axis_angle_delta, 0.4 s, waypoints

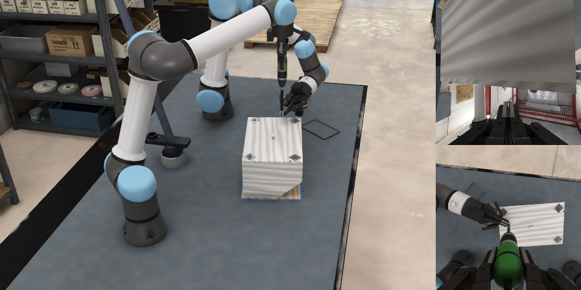R 417 114 414, 0 0 -100, 10 -99 0, 35. L 424 134 207, -34 -92 -19, 94 -35 1, 2. Camera 736 -1582 1143, -28 80 -53, 95 29 -6

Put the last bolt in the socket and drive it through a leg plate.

right position: 0.1 -0.1 0.0; rotation: 0.00 0.00 -1.00 18.1; gripper: 2.5
left position: 0.0 0.0 0.1; rotation: -0.96 0.22 0.20 0.3; gripper: 0.0
